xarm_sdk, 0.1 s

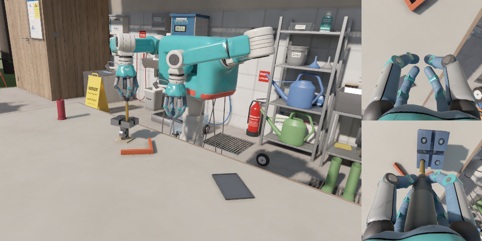R 476 48 225, -1 0 -100, -96 29 1, 24, tips 0 -18 122, 19 0 122, 0 19 122, -18 0 123. L 392 269 179, 0 0 -100, -34 -94 0, 16, tips 0 15 123, 15 0 123, 0 -15 123, -15 0 123. Base. Camera 1041 986 470, -66 -69 -31, -73 68 6
right.set_servo_cartesian([475.7, 48.3, 224.8, 179.4, -0.2, -106.6])
right.set_gripper_position(162)
right.move_thumb(0.0, -18.2, 121.6)
right.move_index(19.1, 0.0, 122.4)
right.move_middle(0.0, 19.2, 121.8)
right.move_ring(-18.5, 0.0, 122.7)
left.set_servo_cartesian([391.8, 269.0, 178.6, 179.9, -0.1, -20.0])
left.set_gripper_position(111)
left.move_thumb(0.0, 14.9, 123.0)
left.move_index(14.9, 0.0, 123.5)
left.move_middle(0.0, -14.9, 123.4)
left.move_ring(-15.1, 0.0, 122.8)
base.move(0.0, 0.0, 0.0)

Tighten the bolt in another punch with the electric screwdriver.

right.set_servo_cartesian([474.8, 49.1, 218.6, 179.4, 0.3, -106.5])
right.set_gripper_position(63)
right.move_thumb(0.0, 12.4, 98.9)
right.move_index(-23.9, 0.0, 83.4)
right.move_middle(0.0, -21.7, 85.8)
right.move_ring(24.7, 0.0, 83.1)
left.set_servo_cartesian([392.0, 269.1, 178.8, 179.9, -0.1, -20.0])
left.set_gripper_position(110)
left.move_thumb(0.0, 15.0, 123.0)
left.move_index(15.4, 0.0, 123.6)
left.move_middle(0.0, -15.2, 123.6)
left.move_ring(-15.1, 0.0, 122.7)
